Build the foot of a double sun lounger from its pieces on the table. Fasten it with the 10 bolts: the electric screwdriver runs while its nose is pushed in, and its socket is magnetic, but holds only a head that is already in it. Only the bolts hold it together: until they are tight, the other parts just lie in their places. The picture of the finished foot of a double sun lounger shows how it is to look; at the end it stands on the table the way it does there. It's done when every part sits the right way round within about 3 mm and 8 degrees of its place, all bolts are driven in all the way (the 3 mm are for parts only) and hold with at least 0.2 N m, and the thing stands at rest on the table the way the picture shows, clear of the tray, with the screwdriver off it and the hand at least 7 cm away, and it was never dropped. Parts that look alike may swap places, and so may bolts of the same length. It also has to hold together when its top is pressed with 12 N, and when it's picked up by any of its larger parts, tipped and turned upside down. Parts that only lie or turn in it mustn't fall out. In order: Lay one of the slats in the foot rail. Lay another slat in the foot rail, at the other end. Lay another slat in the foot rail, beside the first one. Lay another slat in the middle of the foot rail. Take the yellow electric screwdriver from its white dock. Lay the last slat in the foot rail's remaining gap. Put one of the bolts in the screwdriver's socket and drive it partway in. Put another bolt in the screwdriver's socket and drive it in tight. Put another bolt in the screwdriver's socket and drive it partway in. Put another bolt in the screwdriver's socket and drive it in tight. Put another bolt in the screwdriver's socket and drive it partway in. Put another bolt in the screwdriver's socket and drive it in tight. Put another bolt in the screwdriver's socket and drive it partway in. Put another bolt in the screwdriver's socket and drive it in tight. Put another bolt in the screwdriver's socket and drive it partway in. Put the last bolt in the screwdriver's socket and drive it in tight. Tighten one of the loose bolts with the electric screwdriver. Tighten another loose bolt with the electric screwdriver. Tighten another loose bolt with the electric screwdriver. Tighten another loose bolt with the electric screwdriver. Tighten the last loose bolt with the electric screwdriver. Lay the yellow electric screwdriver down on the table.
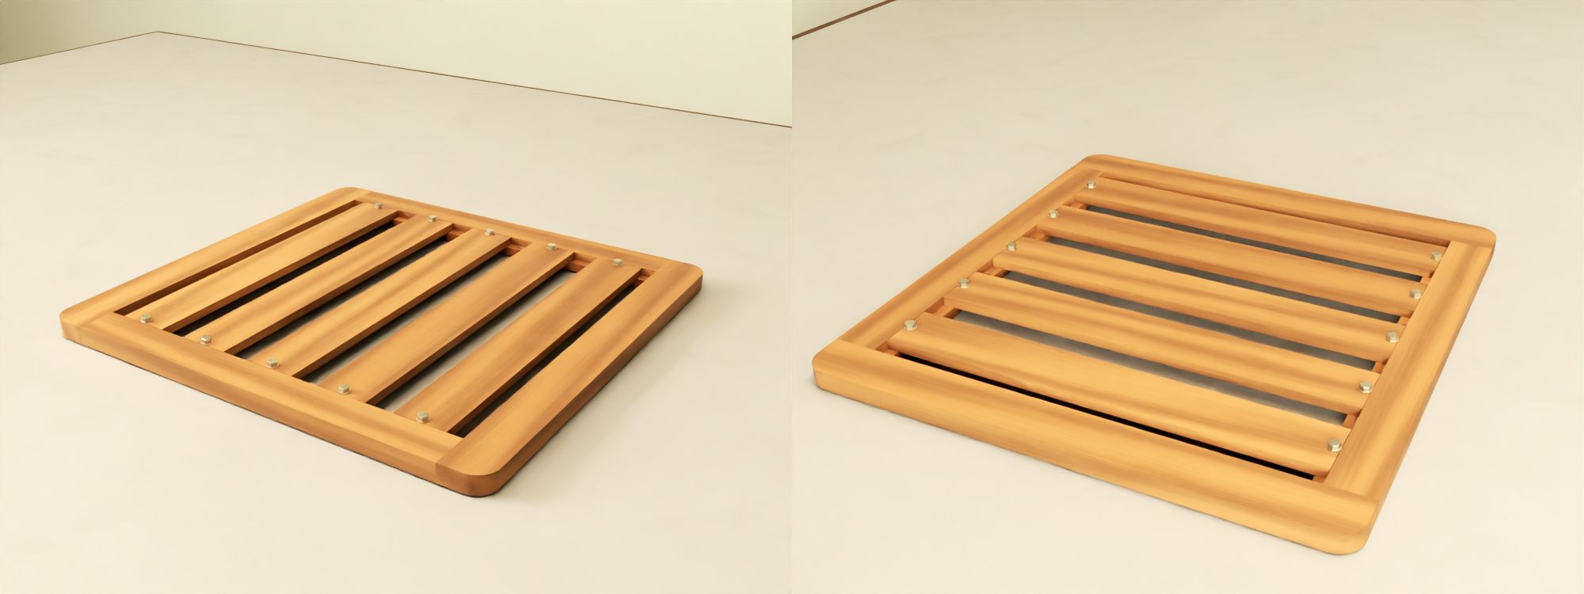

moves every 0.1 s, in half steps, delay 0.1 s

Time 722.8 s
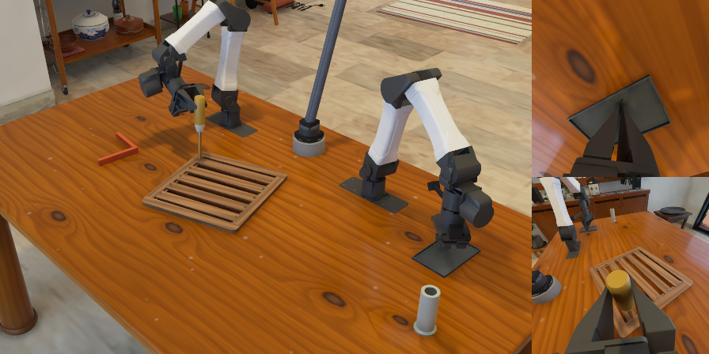C532 R457706681550536421418491443031 L617751574505600494600494494006

R502500501498500499500
R503502505501500498500
R503504503505500497500
R498504493514502493500
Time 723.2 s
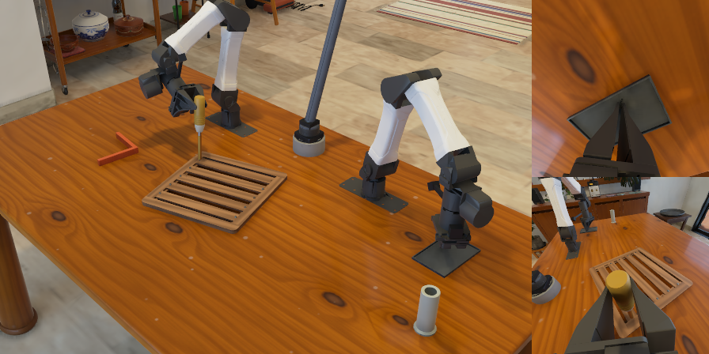C532 R457707682550535421418491443031 L617751574505600494600494494006

R490504481518502492500
R485504474521500491500
R487506475517500493500
R492506485512500495500
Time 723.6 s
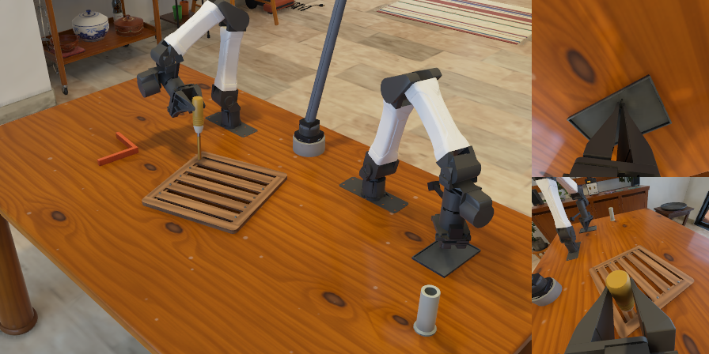C532 R455706678552539424418499443031 L617751574505600494600494494006

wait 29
L500504500
hold
hold
hold
hold
hold
hold
hold
hold
hold
R500510503506498502500 L500500500502500501500
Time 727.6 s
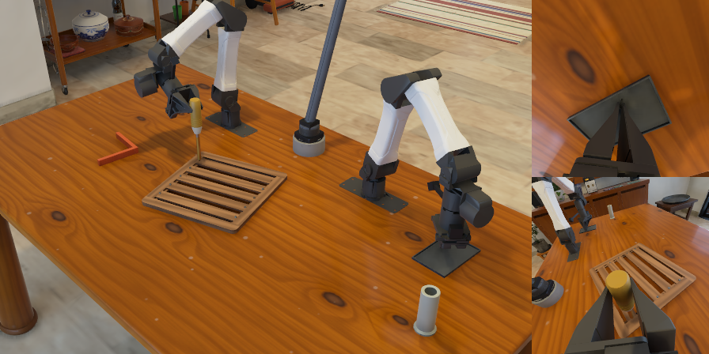C532 R454706677552540425417502444031 L617751574505600494600494494006

R502518504507498504500 L500494500502502501500
R502528507512498505500 L501488498501516498500
R501536508516498509500 L504484495501536498500
R501540508519498509500 L505486491503554497500
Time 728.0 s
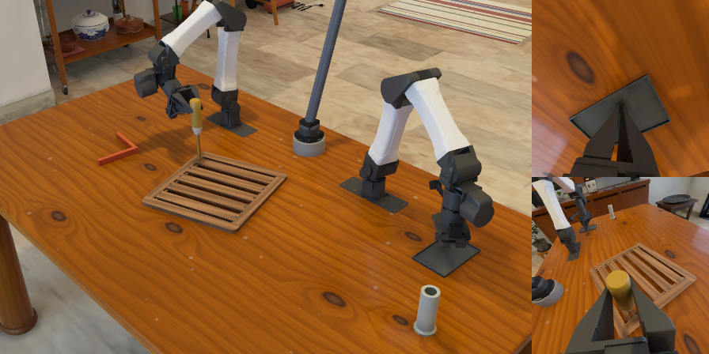C532 R454707677552541425418501443031 L617750573505600495599494484006

R501544508521496510500 L505492488503564497500
R501544508 L504502490503552497500
L502510494501532498500
R499540510521498510500 L503512497
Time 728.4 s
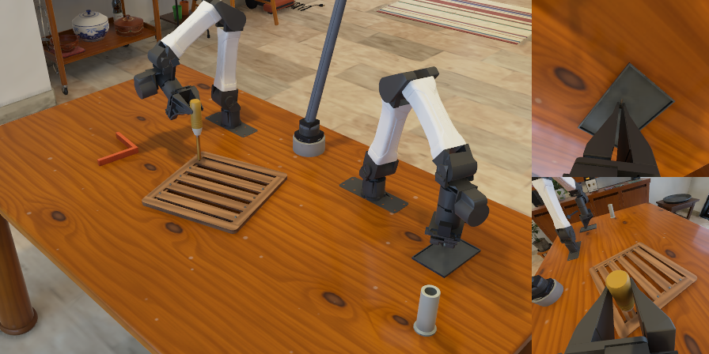C532 R455708677553541426418501443031 L618749572505600494588493454006

L503512500
hold
R499542510 L500506500500502500514
L498504499500502500510
